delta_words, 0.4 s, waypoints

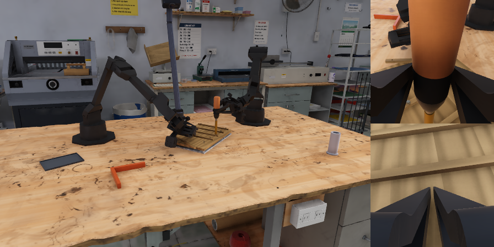R 30 434 1218, 45 67 60, 80 0 -60, 3. L 155 319 1258, -88 31 -36, -38 -1 92, 30. Camera 1230, 0 29 96, 100 -1 0

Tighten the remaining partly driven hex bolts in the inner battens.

R right 0 L up 9 away 1 ccw 1 close 10
